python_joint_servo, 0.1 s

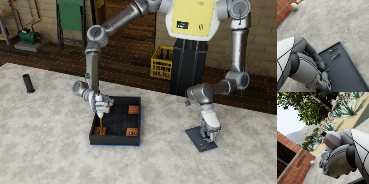R joints 47 51 -78 63 29 52 130, 722 -224 208, -13 99 3, 99 13 4, 0, tips 23 66 114, 22 45 69, 6 44 69, -11 40 64. L joints 19 14 -36 96 -14 -93 81, 606 191 7, 4 -4 -100, -74 -67 0, 0, tips 18 -39 122, 19 -62 124, 7 -47 80, -11 -43 72. Torso joints 755. Base. Camera 1455 126 863, -77 -25 -59, -32 95 0
right.servo_j([0.821, 0.895, -1.355, 1.093, 0.509, 0.907, 2.261])
right.gripper.move(0.000)
right.move_thumb(0.023, 0.066, 0.114)
right.move_index(0.022, 0.045, 0.069)
right.move_middle(0.006, 0.044, 0.069)
right.move_ring(-0.011, 0.040, 0.064)
left.servo_j([0.325, 0.252, -0.621, 1.676, -0.241, -1.624, 1.410])
left.gripper.move(0.000)
left.move_thumb(0.018, -0.039, 0.122)
left.move_index(0.019, -0.062, 0.124)
left.move_middle(0.007, -0.047, 0.080)
left.move_ring(-0.011, -0.043, 0.072)
torso.move(0.755)
base.move(0.000, 0.000, 0.000)

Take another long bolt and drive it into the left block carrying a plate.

right.servo_j([0.816, 0.885, -1.356, 1.078, 0.516, 0.920, 2.264])
right.move_thumb(0.024, 0.069, 0.112)
right.move_index(0.023, 0.051, 0.062)
right.move_middle(0.006, 0.047, 0.066)
right.move_ring(-0.012, 0.047, 0.056)
